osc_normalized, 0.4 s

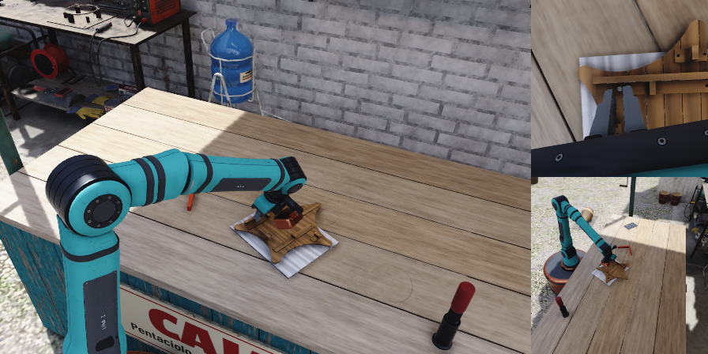R 640 -155 821, 11 41 -90, 97 -26 0, 11. Base. Camera -267 -566 1732, 73 32 -61, 41 -91 2

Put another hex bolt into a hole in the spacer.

[-0.001, -0.002, 0.085, 0.000, 0.000, 0.000, 0.81, 0.000, 0.000, 0.000]
